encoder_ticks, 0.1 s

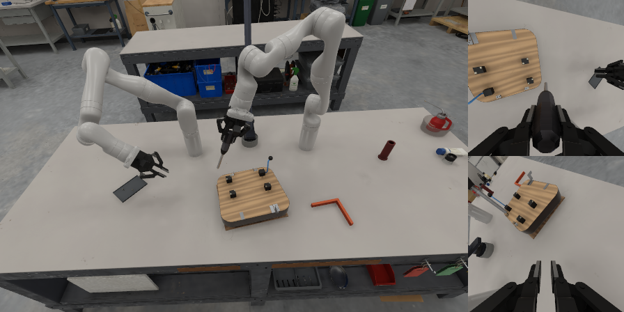R joints -80 49 -64 103 3 68 64, 386 -410 198, 0 68 -73, 72 -51 -47, 15. L joints 35 20 -20 79 -4 66 -52, 354 -109 349, 2 -33 -94, -1 -94 33, 30. Camera 1043 -77 929, -71 -2 -71, 2 100 -5
1139,2601,1320,3222,2078,2818,2778,15,2450,2274,1815,2950,2003,2798,1451,30

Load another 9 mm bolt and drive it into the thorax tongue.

1155,2561,1389,3218,2067,2816,2669,11,2465,2241,1825,3004,2035,2840,1427,20
